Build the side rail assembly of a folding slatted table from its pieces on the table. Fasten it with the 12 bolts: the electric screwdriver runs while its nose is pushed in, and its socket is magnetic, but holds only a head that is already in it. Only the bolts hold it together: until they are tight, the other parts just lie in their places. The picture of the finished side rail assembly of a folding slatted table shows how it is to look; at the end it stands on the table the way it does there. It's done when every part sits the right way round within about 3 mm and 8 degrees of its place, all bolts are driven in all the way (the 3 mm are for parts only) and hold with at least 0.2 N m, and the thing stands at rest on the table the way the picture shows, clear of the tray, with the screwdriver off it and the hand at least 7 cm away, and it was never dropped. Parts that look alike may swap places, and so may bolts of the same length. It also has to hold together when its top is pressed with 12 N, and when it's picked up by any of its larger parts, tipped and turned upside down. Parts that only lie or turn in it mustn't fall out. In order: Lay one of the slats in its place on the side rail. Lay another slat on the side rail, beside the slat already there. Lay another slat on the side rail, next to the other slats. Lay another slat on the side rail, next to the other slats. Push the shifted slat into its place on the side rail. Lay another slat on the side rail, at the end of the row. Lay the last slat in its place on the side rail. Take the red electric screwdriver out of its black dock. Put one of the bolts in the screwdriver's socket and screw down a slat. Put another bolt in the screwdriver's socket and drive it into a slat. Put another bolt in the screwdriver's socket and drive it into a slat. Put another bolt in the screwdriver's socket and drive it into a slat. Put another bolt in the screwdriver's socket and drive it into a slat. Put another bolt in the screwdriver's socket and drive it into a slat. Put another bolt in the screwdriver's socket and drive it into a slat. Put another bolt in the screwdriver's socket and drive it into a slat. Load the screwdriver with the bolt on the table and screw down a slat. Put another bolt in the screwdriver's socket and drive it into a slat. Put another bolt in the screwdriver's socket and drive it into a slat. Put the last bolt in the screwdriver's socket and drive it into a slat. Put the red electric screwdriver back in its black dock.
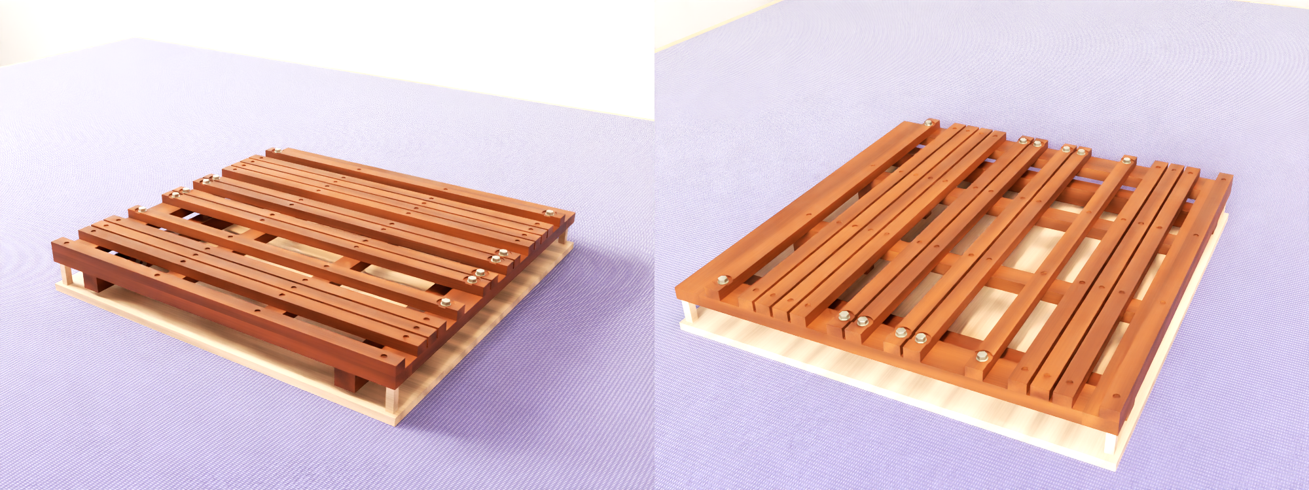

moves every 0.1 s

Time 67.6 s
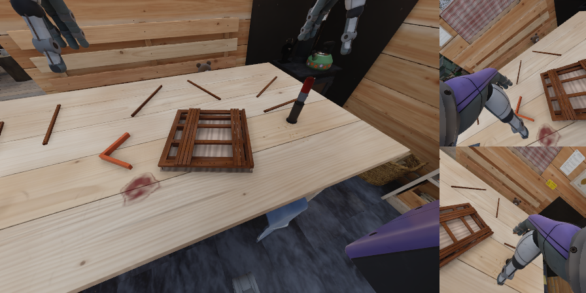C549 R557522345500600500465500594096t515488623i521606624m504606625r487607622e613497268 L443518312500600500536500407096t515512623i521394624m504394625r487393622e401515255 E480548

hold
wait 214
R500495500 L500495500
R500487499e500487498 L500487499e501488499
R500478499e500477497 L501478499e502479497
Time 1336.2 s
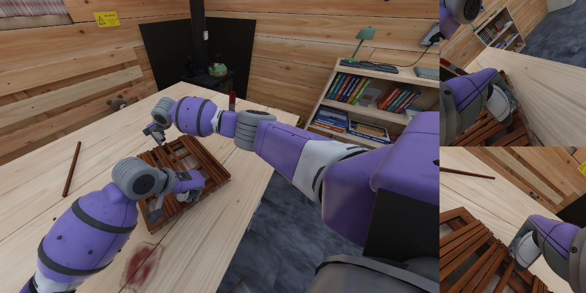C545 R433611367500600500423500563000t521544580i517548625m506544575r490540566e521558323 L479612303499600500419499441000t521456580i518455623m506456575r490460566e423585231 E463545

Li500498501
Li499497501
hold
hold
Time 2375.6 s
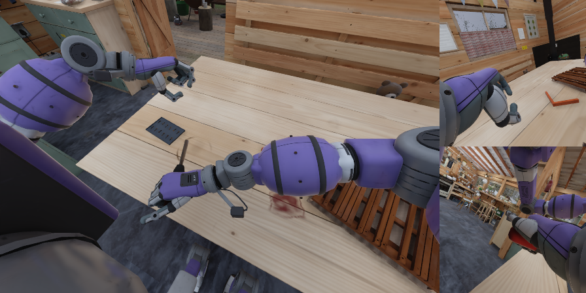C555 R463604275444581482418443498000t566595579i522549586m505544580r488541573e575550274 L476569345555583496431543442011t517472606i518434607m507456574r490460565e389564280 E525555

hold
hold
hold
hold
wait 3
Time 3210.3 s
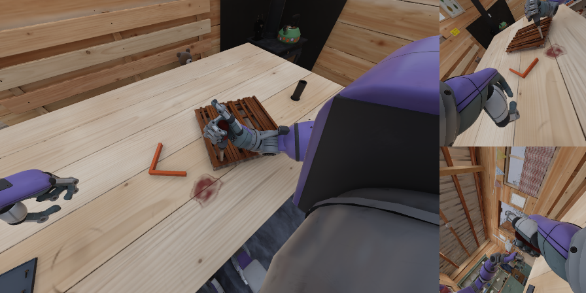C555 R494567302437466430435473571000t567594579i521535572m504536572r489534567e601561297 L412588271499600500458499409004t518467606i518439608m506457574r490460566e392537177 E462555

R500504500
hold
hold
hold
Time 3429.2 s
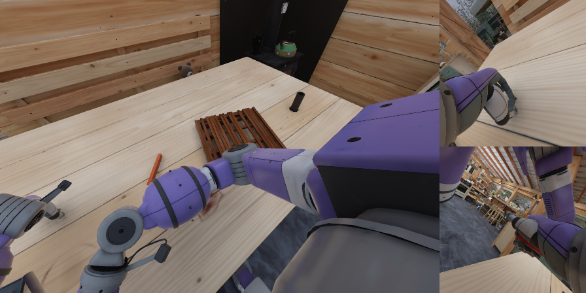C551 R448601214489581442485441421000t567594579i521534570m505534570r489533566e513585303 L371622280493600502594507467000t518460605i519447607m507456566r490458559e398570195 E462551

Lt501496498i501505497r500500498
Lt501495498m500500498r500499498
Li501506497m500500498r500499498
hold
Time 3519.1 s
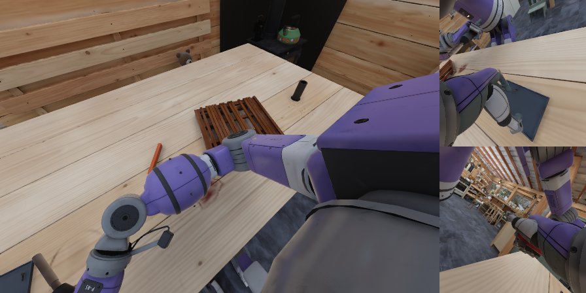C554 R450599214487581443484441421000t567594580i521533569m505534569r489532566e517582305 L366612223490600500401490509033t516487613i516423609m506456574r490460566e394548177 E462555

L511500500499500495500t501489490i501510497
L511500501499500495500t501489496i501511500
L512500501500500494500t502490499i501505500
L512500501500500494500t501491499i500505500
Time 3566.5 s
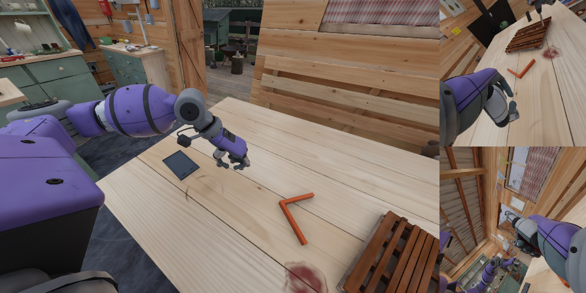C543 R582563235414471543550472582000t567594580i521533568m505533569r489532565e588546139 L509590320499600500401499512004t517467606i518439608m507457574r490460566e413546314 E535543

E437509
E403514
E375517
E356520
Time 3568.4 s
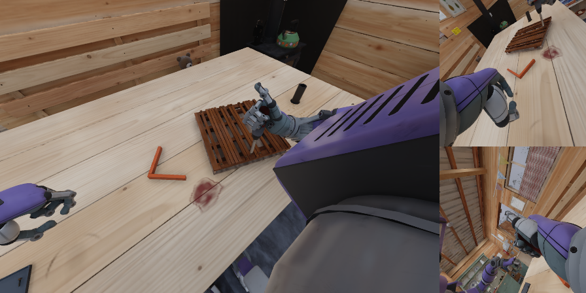C553 R518559310435471430435472571000t567594580i521533568m505533569r489532565e612542290 L416587265500600500460499408004t517467606i518439608m507457574r490460566e395543171 E462554

hold
hold
hold
hold
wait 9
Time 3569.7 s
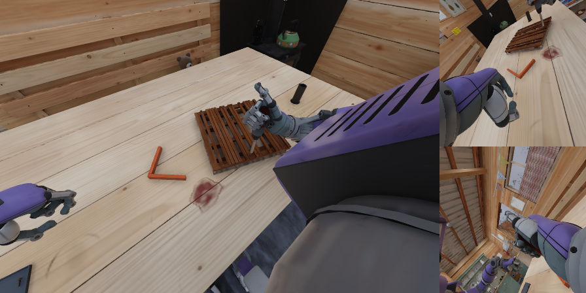C553 R518559310435471430435472571000t567594580i521533568m505533569r489532565e612542290 L416587265500600500460499408004t517467606i518439608m507457574r490460566e395543171 E462554

hold
hold
hold
hold
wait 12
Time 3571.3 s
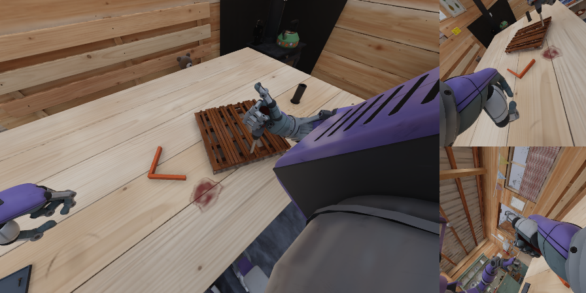C553 R518559310435471430435472571000t567594580i521533568m505533569r489532565e612542290 L416587265500600500460499408004t517467606i518439608m507457574r490460566e395543171 E462554

hold
hold
hold
hold
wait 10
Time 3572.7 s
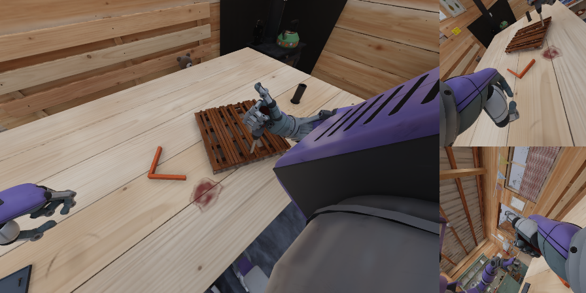C553 R518559310435471430435472571000t567594580i521533568m505533569r489532565e612542290 L416587265500600500460499408004t517467606i518439608m507457574r490460566e395543171 E462554

hold
hold
hold
hold
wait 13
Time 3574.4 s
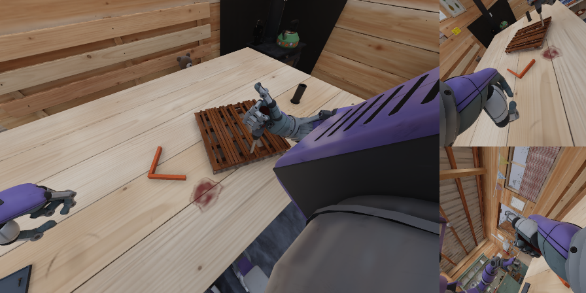C553 R518559310435471430435472571000t567594580i521533568m505533569r489532565e612542290 L416587265500600500460499408004t517467606i518439608m507457574r490460566e395543171 E462554

hold
hold
hold
hold
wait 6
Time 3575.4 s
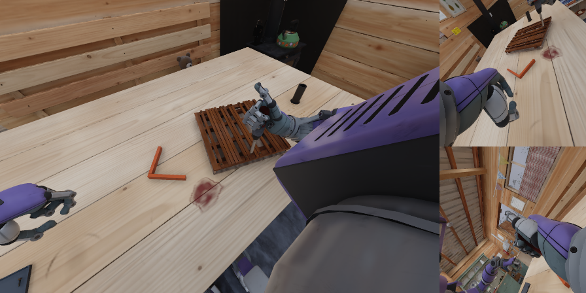C553 R518559310435471430435472571000t567594580i521533568m505533569r489532565e612542290 L416587265500600500460499408004t517467606i518439608m507457574r490460566e395543171 E462554

hold
hold
hold
hold
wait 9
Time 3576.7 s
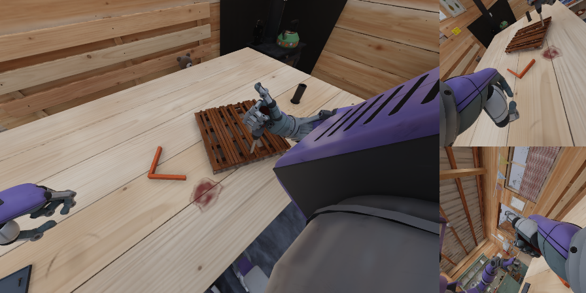C553 R518559310435471430435472571000t567594580i521533568m505533569r489532565e612542290 L416587265500600500460499408004t517467606i518439608m507457574r490460566e395543171 E462554

hold
hold
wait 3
R499500500
R499503500
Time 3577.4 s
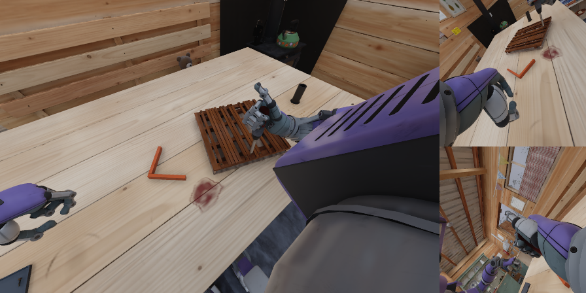C553 R518560310435471430435472571000t567594580i521533568m505533569r489532565e612542290 L416587265500600500460499408004t517467606i518439608m507457574r490460566e395543171 E462554

R499507500
hold
R500502500
hold
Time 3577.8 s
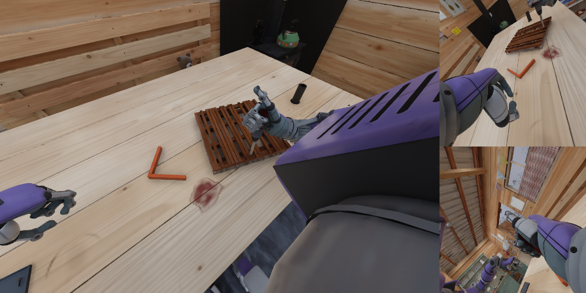C553 R518562310435471430435472571000t567594580i521533568m505533569r489532565e611542291 L416587265500600500460499408004t517467606i518439608m507457574r490460566e395543170 E462554

hold
hold
hold
hold
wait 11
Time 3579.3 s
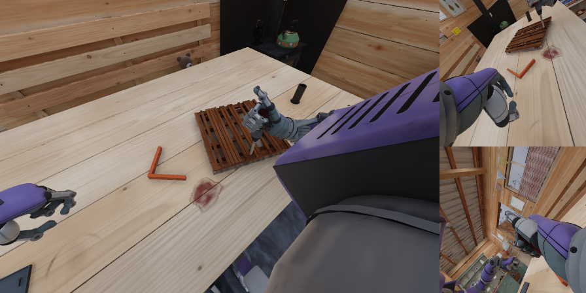C553 R518562310435471430435472571000t567594580i521533568m505533569r489532565e611542291 L416587265500600500460499408004t517467606i518439608m507457574r490460566e395543171 E462554

hold
hold
hold
hold
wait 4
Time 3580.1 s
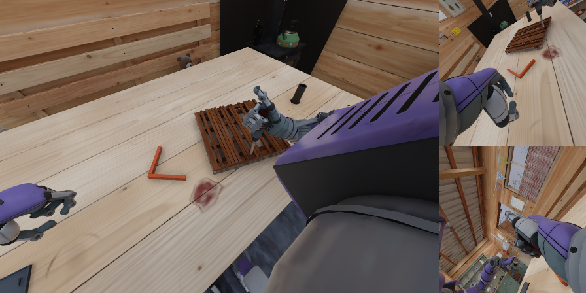C553 R518562310435471430435472571000t567594580i521533568m505533569r489532565e611542291 L416587265500600500460499408004t517467606i518439608m507457574r490460566e395543171 E462554

hold
hold
hold
hold
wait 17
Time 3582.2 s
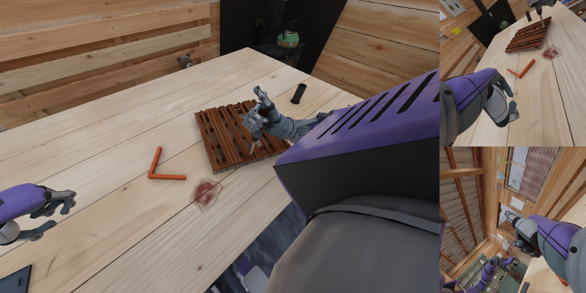C553 R518562310435471430435472571000t567594580i521533568m505533569r489532565e611542291 L416587265500600500460499408004t517467606i518439608m507457574r490460566e395543171 E462554

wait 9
R499500500
hold
R499501499
R499502499
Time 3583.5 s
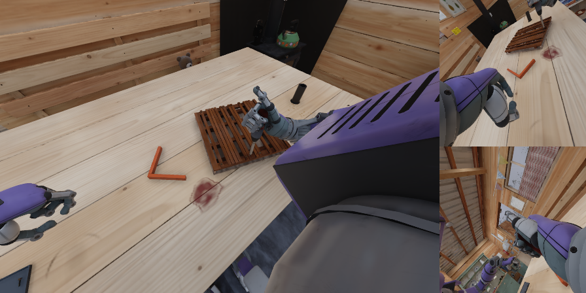C553 R518562310435471430435472571000t567594580i521533568m505533569r489532565e611543292 L416587265500600500460499408004t517467606i518439608m507457574r490460566e395543171 E462554

R499502500
R500503500
R500504500
R500505500
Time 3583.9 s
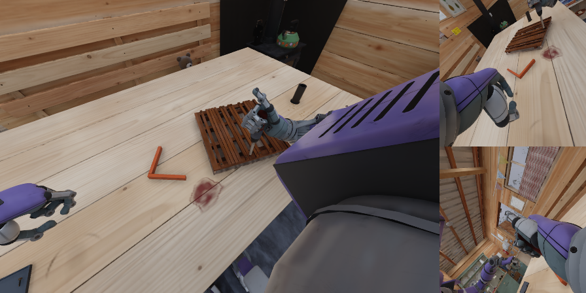C553 R518563310435471429435472571000t567594580i521533568m505533569r489532565e611543292 L416587265500600500460499408004t517467606i518439608m507457574r490460566e395543171 E462554

R500505501
hold
hold
hold
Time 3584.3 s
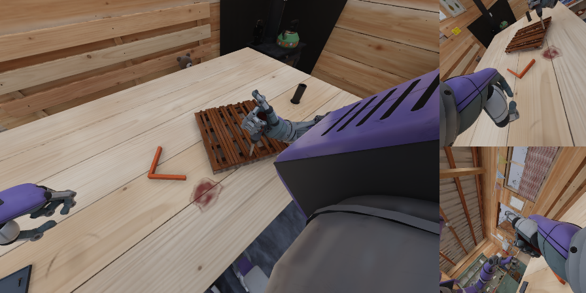C553 R518564310435471430435473571000t567594580i521533568m505533569r489532565e610543293 L416587265500600500460499408004t517467606i518439608m507457574r490460566e395543171 E462554

hold
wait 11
R500502500
R500503500
R500504500
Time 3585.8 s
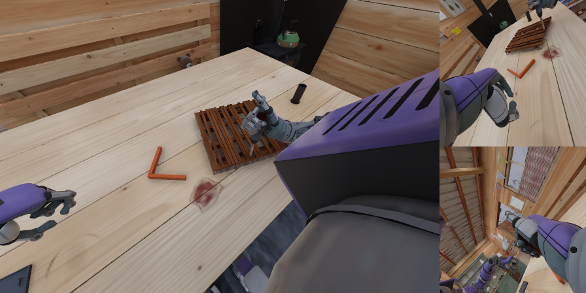C553 R518564310435471429435472571000t567594580i521533568m505533569r489532565e610543294 L416587265500600500460499408004t517467606i518439608m507457574r490460566e395543171 E462554

R500505500m500503492
hold
hold
hold
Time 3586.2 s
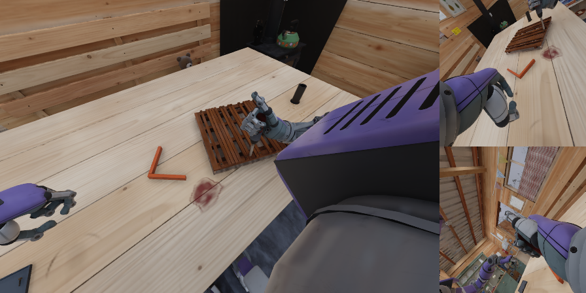C553 R518565310435472429435472571000t567594580i521533568m505533569r489532565e610543294 L416587265500600500460499408004t517467606i518439608m507457574r490460566e395543171 E462554

hold
hold
R501503500
hold
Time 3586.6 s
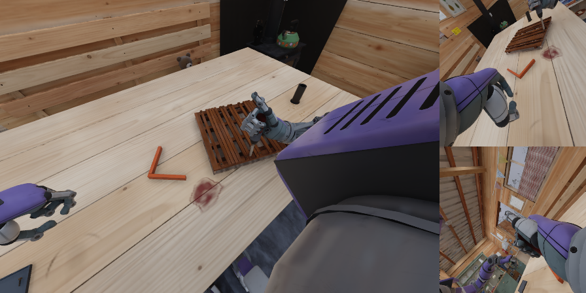C553 R518565310435472429435472571000t567594580i521533568m505533569r489532565e610543294 L416587265500600500460499408004t517467606i518439608m507457574r490460566e395543171 E462554

hold
hold
hold
hold
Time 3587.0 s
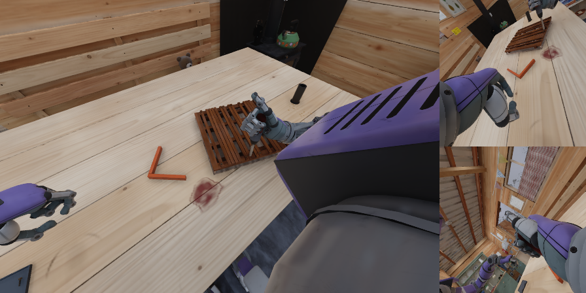C553 R518565310435472429435472571000t567594580i521533568m505533569r489532565e610543294 L416587265500600500460499408004t517467606i518439608m507457574r490460566e395543171 E462554

R500503501
hold
hold
hold
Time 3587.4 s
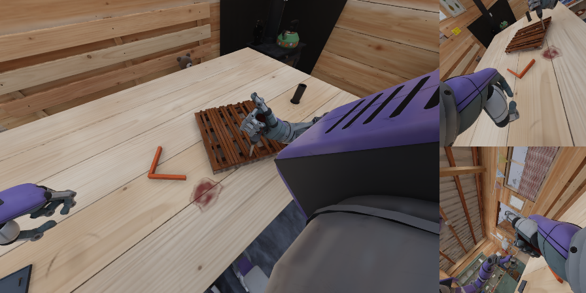C553 R517566310435472429435472571000t567594580i521533568m505533569r489532565e609543295 L416587265500600500460499408004t517467606i518439608m507457574r490460566e395543171 E462554

hold
hold
hold
R501503500
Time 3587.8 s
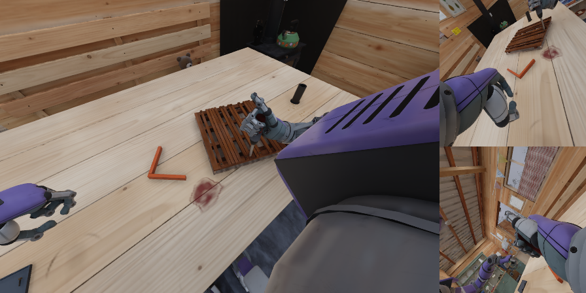C553 R517566310435472429435472571000t567594580i521533568m505533569r489532565e609543295 L416587265500600500460499408004t517467606i518439608m507457574r490460566e395543171 E462554

hold
hold
hold
hold
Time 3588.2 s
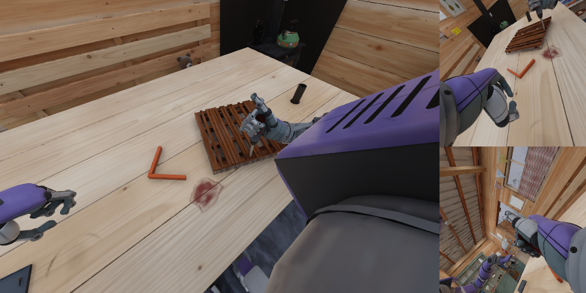C553 R517566310435472429435472571000t567594580i521533568m505533569r489532565e609543295 L416587265500600500460499408004t517467606i518439608m507457574r490460566e395543171 E462554

hold
hold
R501503501
hold
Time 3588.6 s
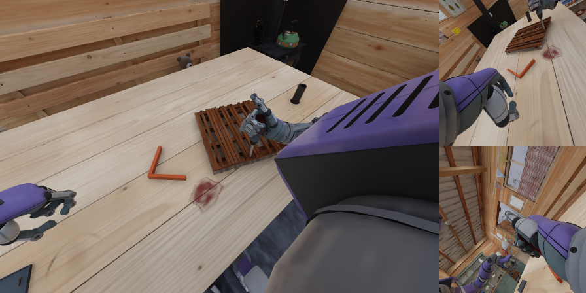C553 R517566310435472429435472571000t567594580i521533568m505533569r489532565e609543295 L416587265500600500460499408004t517467606i518439608m507457574r490460566e395543171 E462554

hold
hold
hold
hold
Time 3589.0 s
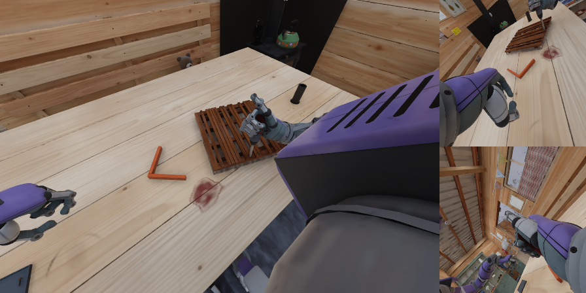C553 R517566310435472429435472571000t567594580i521533568m505533569r489532565e609543295 L416587265500600500460499408004t517467606i518439608m507457574r490460566e395543171 E462554

hold
hold
R501503500
hold
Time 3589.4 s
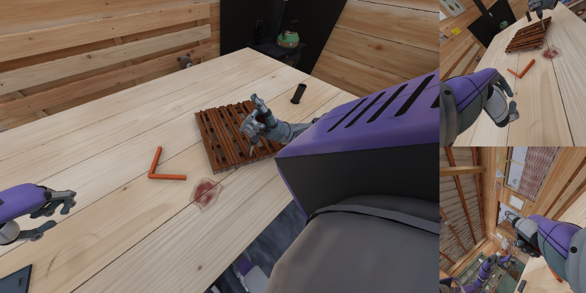C553 R517567310435472429435472571000t567594580i521533568m505533569r489532565e609543295 L416587265500600500460499408004t517467606i518439608m507457574r490460566e395543171 E462554

hold
hold
hold
hold
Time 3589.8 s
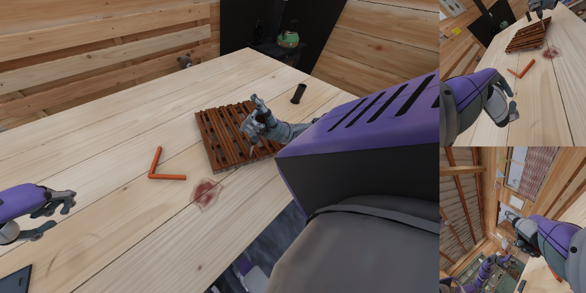C553 R517567310435472429435472571000t567594580i521533568m505533569r489532565e609543295 L416587265500600500460499408004t517467606i518439608m507457574r490460566e395543171 E462554

hold
R501503501
hold
hold
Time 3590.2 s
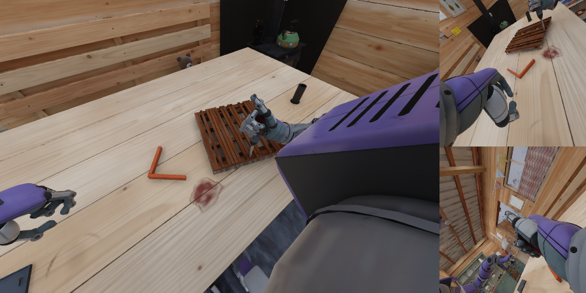C553 R517567310435472429435472571000t567594580i521533568m505533569r489532565e609543295 L416587265500600500460499408004t517467606i518439608m507457574r490460566e395543171 E462554

hold
hold
Rm500503492r499504493
hold
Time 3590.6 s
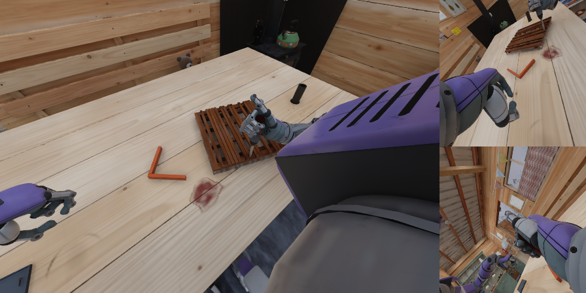C553 R517567310435473429435472570000t567594580i521533568m505533568r489532565e609543296 L416587265500600500460499408004t517467606i518439608m507457574r490460566e395543171 E462554

hold
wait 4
Re502510492
hold
hold
